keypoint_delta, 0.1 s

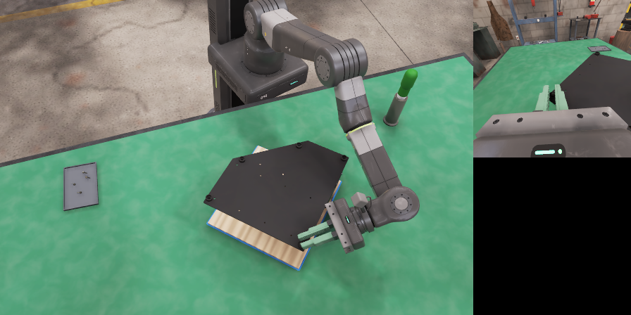R 155 907 411, -91 35 -23, -25 -1 97, 11. Camera 1057, 0 81 58, 100 0 0

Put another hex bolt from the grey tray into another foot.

R501476501501502495499502504
